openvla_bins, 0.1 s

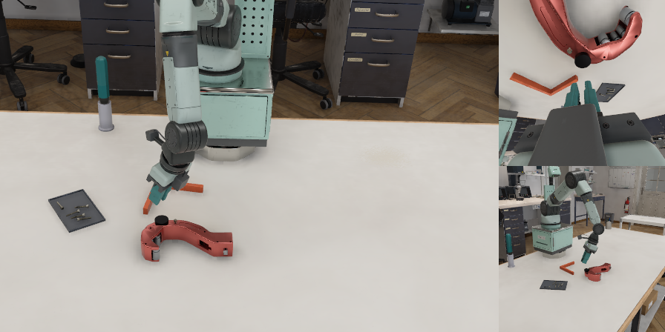R -220 72 1645, -37 62 69, -57 44 -70, 13. Camera 1091, 5 -83 -56

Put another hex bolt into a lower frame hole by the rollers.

121 126 130 120 150 134 36
